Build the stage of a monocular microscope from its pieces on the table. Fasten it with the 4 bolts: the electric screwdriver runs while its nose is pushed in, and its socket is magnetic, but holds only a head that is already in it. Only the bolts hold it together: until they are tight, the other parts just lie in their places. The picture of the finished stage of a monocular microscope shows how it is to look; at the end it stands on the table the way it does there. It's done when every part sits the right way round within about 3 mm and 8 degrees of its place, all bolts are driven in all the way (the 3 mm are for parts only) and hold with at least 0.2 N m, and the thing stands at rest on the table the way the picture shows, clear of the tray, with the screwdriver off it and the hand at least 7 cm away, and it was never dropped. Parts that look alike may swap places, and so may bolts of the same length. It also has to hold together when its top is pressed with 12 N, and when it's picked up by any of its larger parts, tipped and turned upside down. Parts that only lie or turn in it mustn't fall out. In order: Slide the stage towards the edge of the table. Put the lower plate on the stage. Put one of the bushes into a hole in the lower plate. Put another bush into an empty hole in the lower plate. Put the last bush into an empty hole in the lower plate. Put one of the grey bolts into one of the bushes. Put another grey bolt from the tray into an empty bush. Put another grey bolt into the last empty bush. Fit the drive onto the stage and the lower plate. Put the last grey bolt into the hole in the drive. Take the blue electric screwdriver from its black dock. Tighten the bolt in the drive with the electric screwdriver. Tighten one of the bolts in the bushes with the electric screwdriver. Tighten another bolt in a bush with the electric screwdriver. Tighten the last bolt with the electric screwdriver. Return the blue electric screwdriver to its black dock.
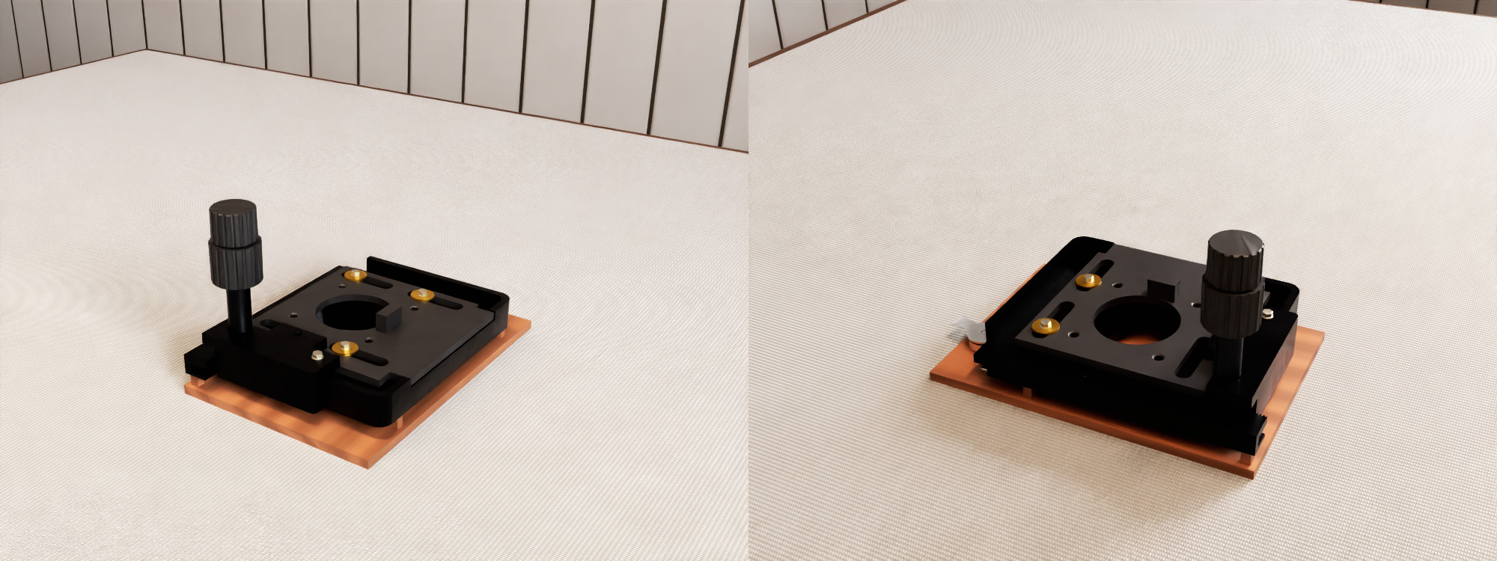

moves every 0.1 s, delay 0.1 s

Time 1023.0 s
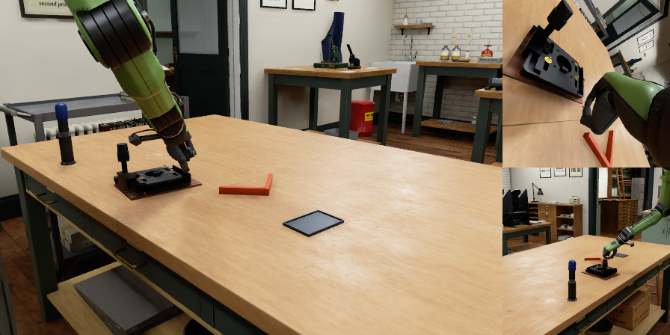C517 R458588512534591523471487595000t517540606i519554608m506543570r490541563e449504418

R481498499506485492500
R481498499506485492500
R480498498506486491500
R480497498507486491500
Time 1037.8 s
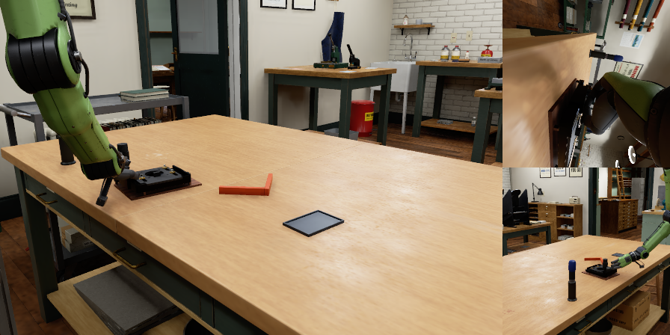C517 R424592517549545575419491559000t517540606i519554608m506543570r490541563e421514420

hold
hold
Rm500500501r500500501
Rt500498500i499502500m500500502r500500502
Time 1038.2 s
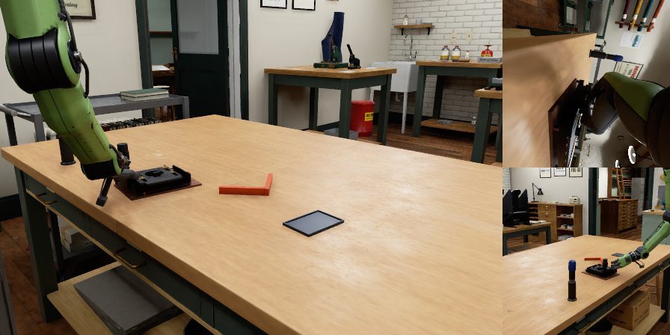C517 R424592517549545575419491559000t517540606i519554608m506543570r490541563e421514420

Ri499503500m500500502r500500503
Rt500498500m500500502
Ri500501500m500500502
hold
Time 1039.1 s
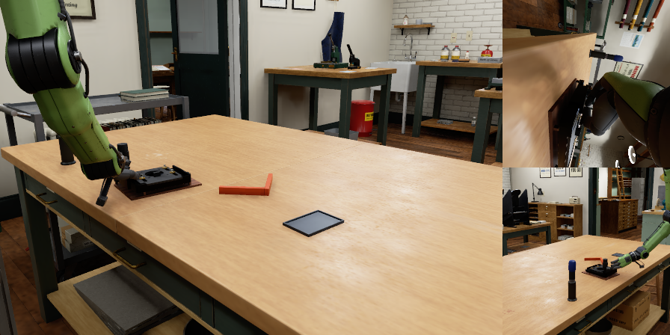C517 R424592517549545575419491559000t517538606i519556608m506543574r490541566e421514420

hold
hold
hold
hold
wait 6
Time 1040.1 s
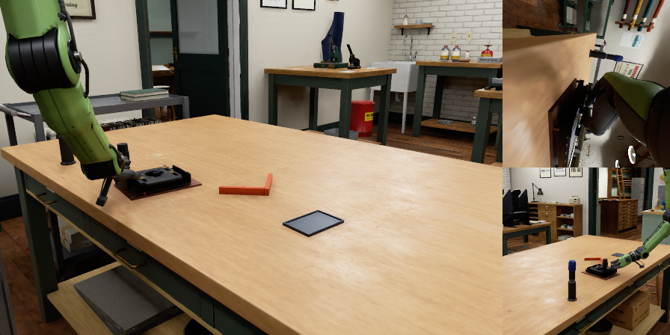C517 R424592517549545575419491559000t517538606i519556608m506543574r490541566e421514420

hold
hold
hold
hold
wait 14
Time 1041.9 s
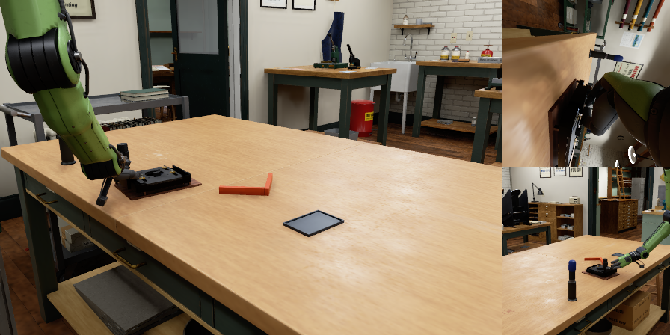C517 R424592517549545575419491559000t517538606i519556608m506543574r490541566e421514420

hold
hold
hold
hold
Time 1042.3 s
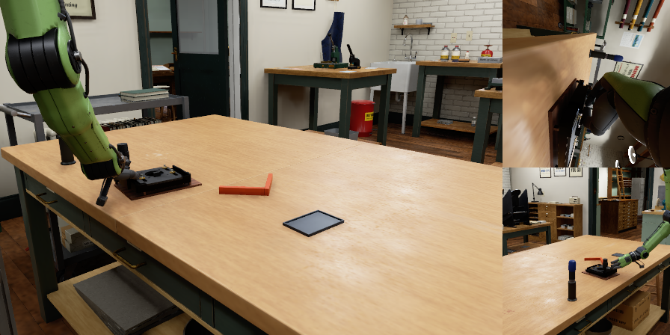C517 R424592517549545575419491559000t517538606i519556608m506543574r490541566e421514420

hold
hold
hold
hold
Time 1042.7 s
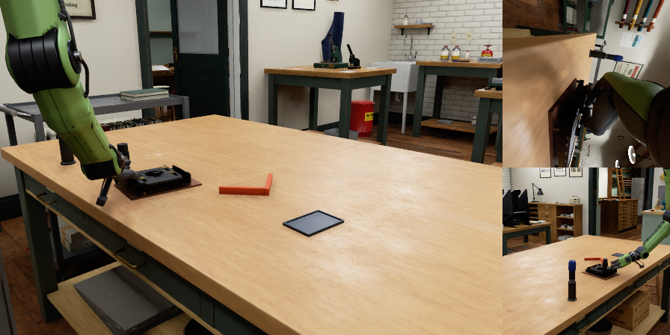C517 R424592517549545575419491559000t517538606i519557608m506543574r490541566e421514420

hold
hold
R500499500
hold
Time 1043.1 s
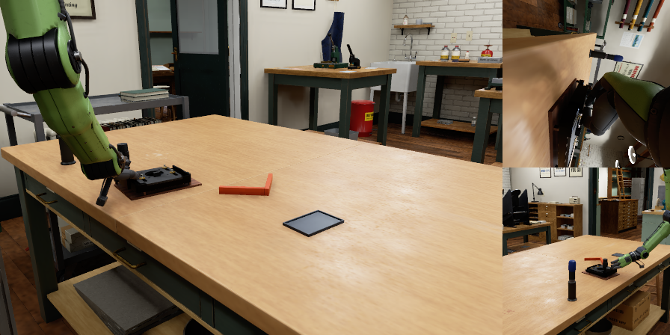C517 R423591517549545575419491558000t517538606i519557608m506543574r490541566e421514420

R500499500t500497500i499503500
R500499500
Ri500502500
hold
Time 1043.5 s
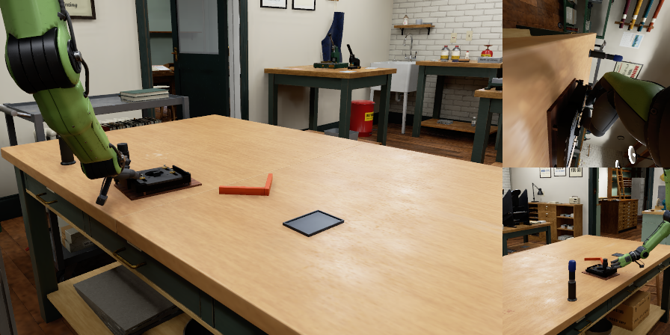C517 R424591517549545575419491558001t517535606i518559608m506543574r490541566e421514420

Rt500496501i499504500
hold
Rt500497500
Ri500501500
hold
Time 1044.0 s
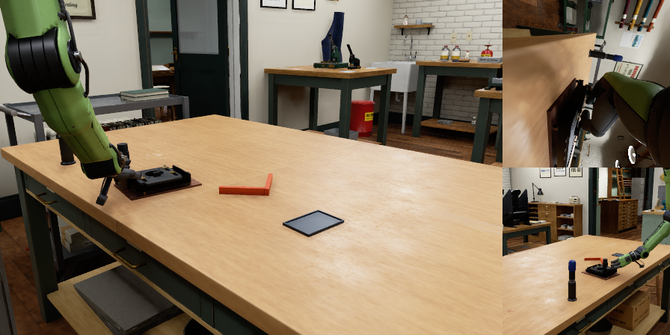C517 R424591517549545575419491558006t517532606i518563608m506543574r490541566e421514420

R500499499
R499499499
R499498498
R498497497
R498494496
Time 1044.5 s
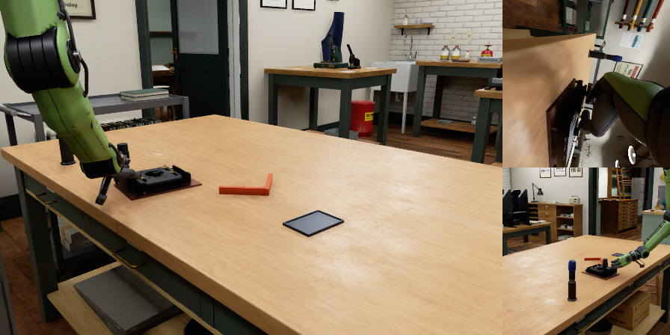C517 R423590516549545575419490558006t517532606i518563608m506543574r490541566e421514418

R498492496
R498489497500499500500
R498489499
hold
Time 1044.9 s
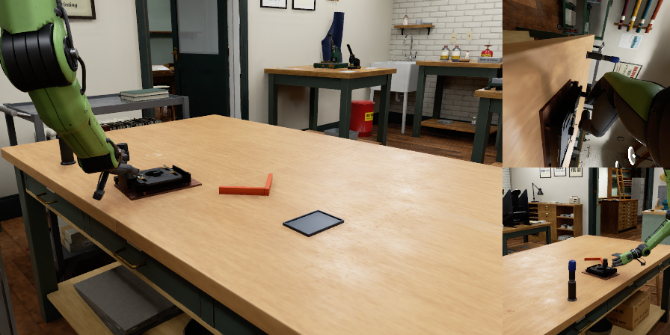C517 R422586515548545575419491558006t517532606i518563608m506543574r490541566e422513414

R500498500
hold
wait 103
R500499500
R500497500
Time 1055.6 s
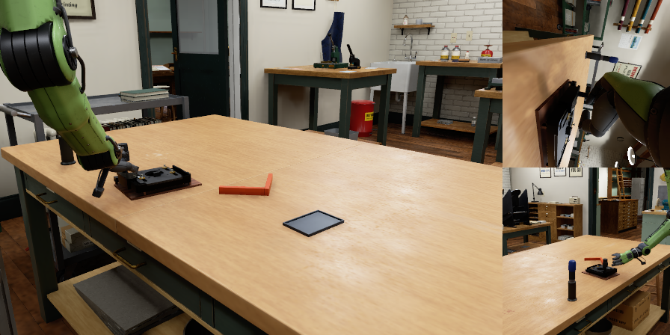C517 R422586515548545575419490558006t517532606i518563608m506543574r490541566e422513413

R500495498500500501500i500499499
R500492491497501503500t500501500i500498499m500500499r500500499
R501492486494502506500m500500498r500500498
R505496488491504509500i500499500
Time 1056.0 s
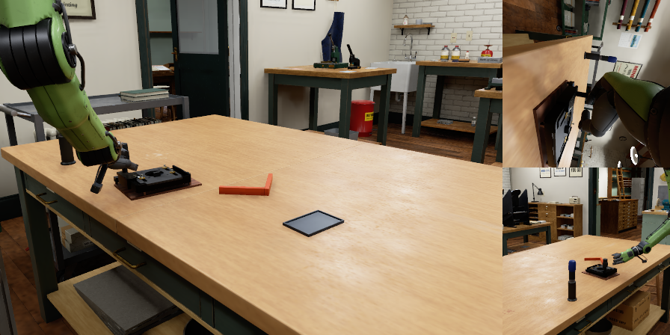C517 R423583511547551572420489559005t517532606i518562607m506543573r490541565e424511408

R509500494490506511500
R512501498489507512500m500500499r500500499
R512501501490508512500
R512501502491509512500
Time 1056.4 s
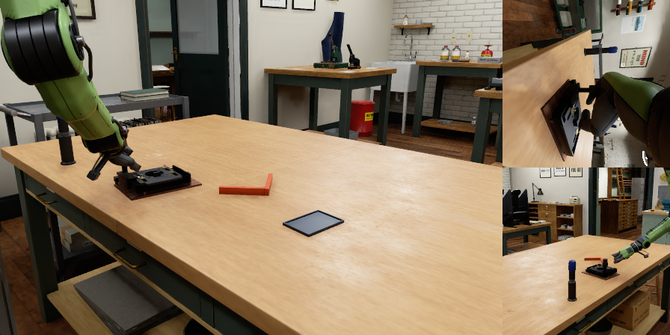C517 R427584509543568559428486569004t517533606i518561607m506543572r490541563e429509407

R511501502491510512500t500501500
R511500503492511512500i500499500
R510500504493511512500
R509500505494511512500m500500503r500499503
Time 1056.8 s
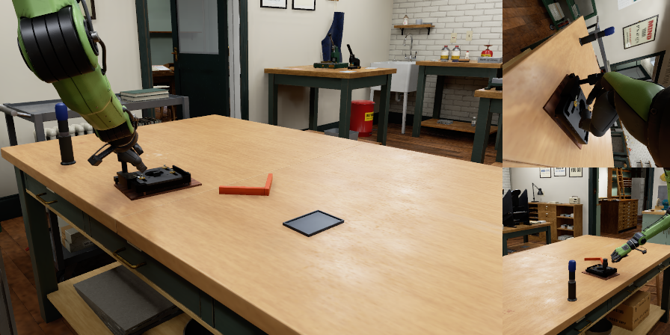C517 R432585510537583542445483582003t517534606i518561607m506543571r490541563e434508409

R508500506495512512500m500500502
R507501506497512513500m500500502r500500502
R505501507498512513500m500501501
R502502508498512513500
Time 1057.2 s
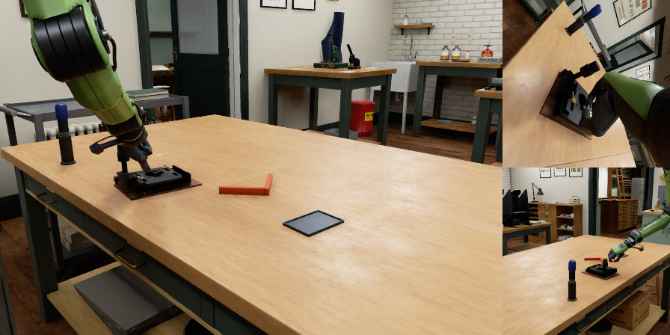C517 R434586512528590533462479590003t517534606i518561607m506543574r490540566e436508412

R499503508498512512500
R497505508497512512500
R495505509497512512500
R492506508496513512500
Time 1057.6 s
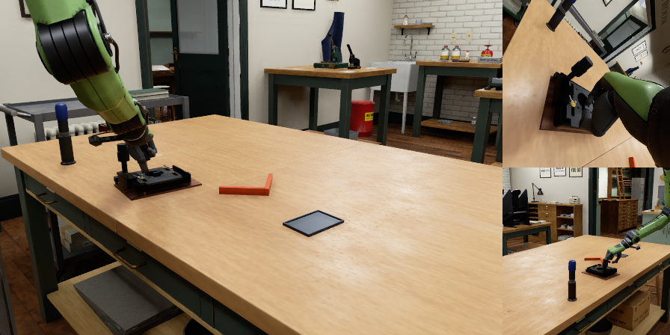C517 R433588515516595525482478596003t517534606i518561607m506544574r490540566e435510416

R491506508494513511500
R490506508493513510500
R490505507492512509500
R492504504492510507500
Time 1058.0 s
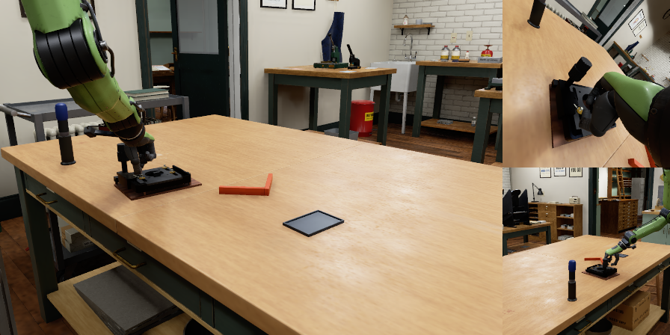C517 R428591518505599513504486599003t517534606i518561607m506544574r490540566e431512422

R494502503493507504500
R496501502496505503500
R497500501498503502500
hold
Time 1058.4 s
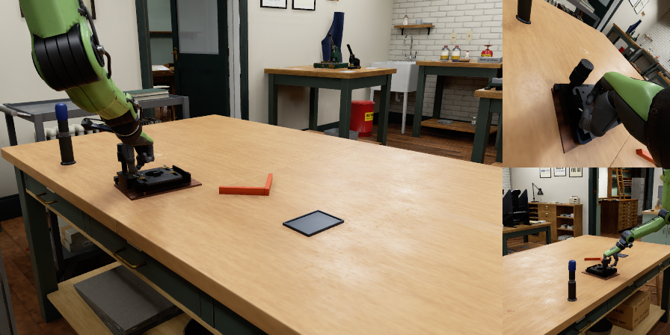C517 R426591518500600506513494599003t517534606i518561607m506544574r490540566e429513424

hold
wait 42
R498501500m500500499
R496503500500499500500r500500499
R495505500i500499500m500500498r500500498
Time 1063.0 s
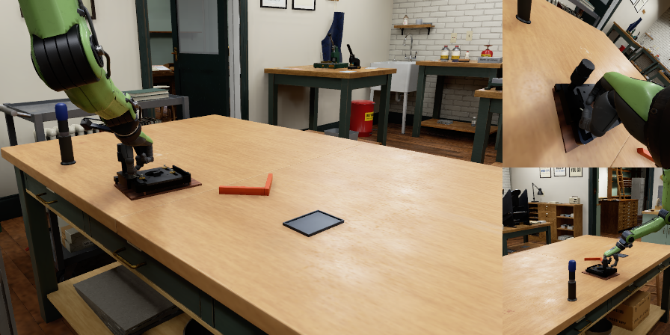C517 R425592518500600506512494599003t517534606i518560607m506544573r490540565e428513425

R496505500500499500500
R497503500t500501500
R498502500m500500499r500500499
R499502500m500500502r500500502
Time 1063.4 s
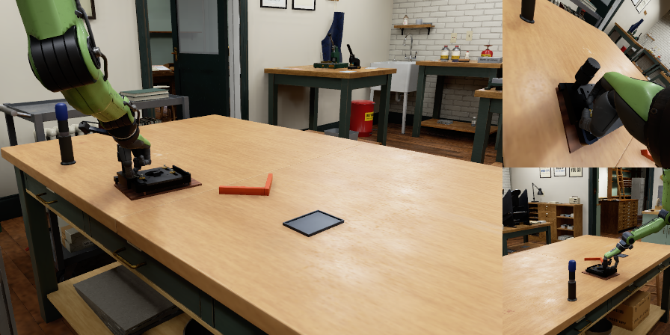C517 R424594518500600506511494599002t517535606i518560607m507544572r490540564e427514425

hold
hold
R500500500
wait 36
Ri500499500
R500501500m500500499r500500499
R500502500m500500498r500500498
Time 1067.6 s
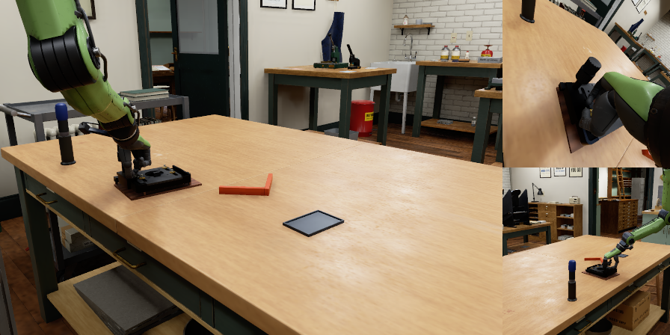C517 R424594518500600506511494599002t517535606i518559608m507544574r490540566e427514425

hold
hold
Rr500500499
Rm500500499
hold
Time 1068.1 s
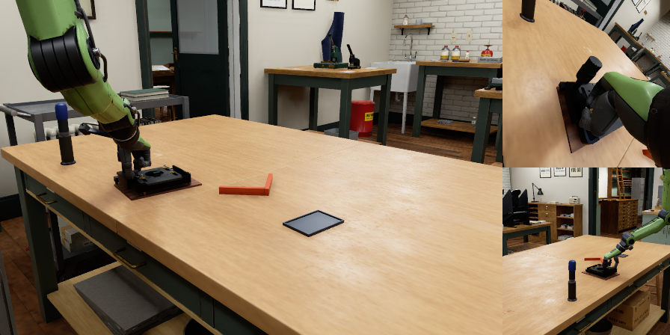C517 R424594518500600506511494599001t517535606i518559607m507544571r490540563e427514425

Rm500500502r500500503
hold
Rr500500502
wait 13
R500501500
hold
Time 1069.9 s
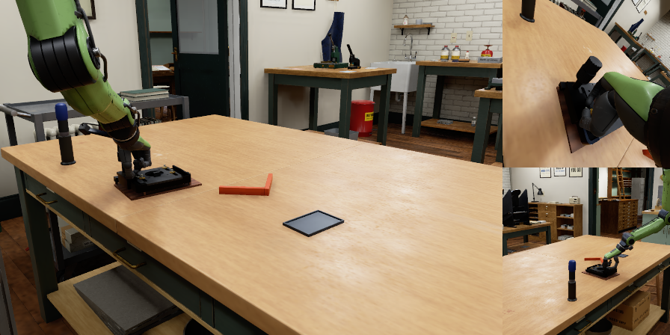C517 R424594518500600506511494599001t517535606i518559607m507544574r490540566e427514426

hold
hold
hold
hold
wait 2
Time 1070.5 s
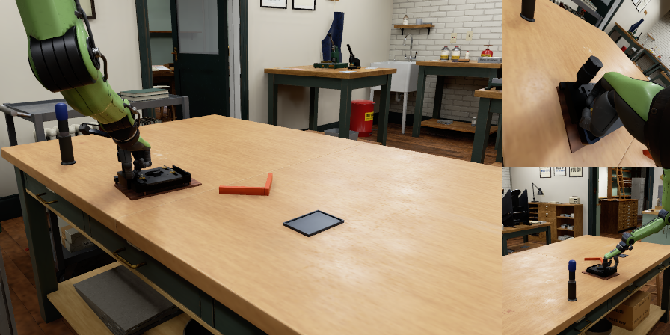C517 R424595518500600506511494599001t517535606i518559607m507544574r490540566e427514426

hold
Rt501500501
hold
hold
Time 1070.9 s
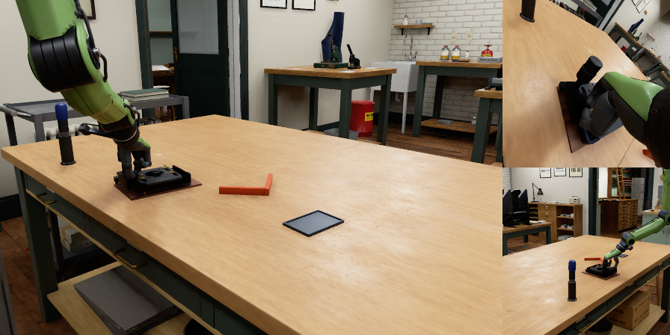C517 R424595518500600506511494599001t518535606i518559607m507544574r490540566e427514426

Rt500500501
hold
hold
hold
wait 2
